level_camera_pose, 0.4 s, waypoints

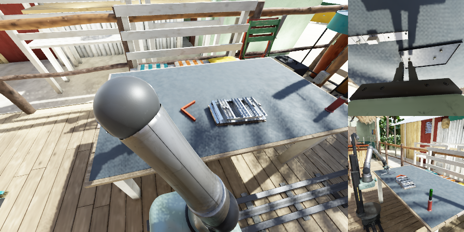R -110 595 439, 42 86 30, -58 0 81, 11. Base. Camera 629, 0 74 67, 100 0 0
R473649360542586530442500581011 B500500500

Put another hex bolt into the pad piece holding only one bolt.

R472650362561566544442499581011
